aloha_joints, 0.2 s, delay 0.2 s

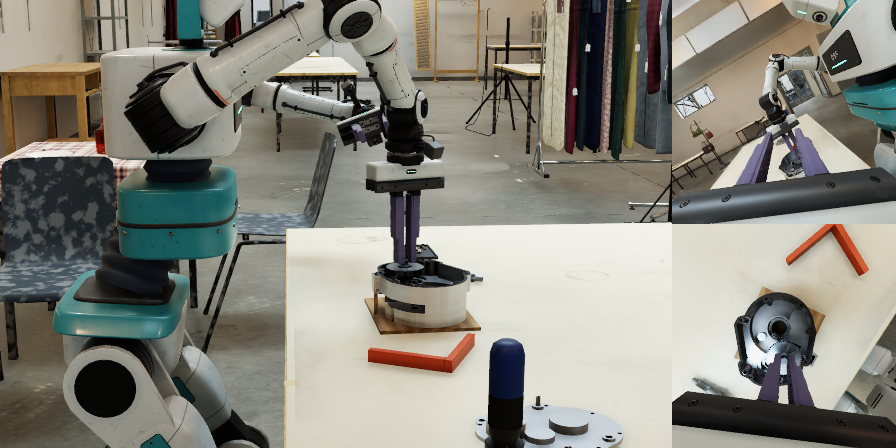R joints 123 6 -132 97 -55 54 138, 432 -37 104, 0 -1 -100, -94 -33 0, 12. L joints 72 82 -85 97 0 75 -123, 400 230 290, 0 -100 1, -94 0 -34, 40. Torso joints 309. Base. Camera 242 -1693 519, 4 98 -21, 100 -4 -1
[1.252, 1.426, -1.480, 1.685, -0.006, 1.312, -2.150, 0.31, 2.144, 0.097, -2.312, 1.696, -0.959, 0.949, 2.406, 0.09, 0.309, 0.000, 0.000, 0.000]

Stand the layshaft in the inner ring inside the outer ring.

[1.252, 1.426, -1.480, 1.686, -0.006, 1.312, -2.150, 0.31, 2.134, 0.091, -2.320, 1.695, -0.968, 0.936, 2.411, 0.05, 0.309, 0.000, 0.000, 0.000]
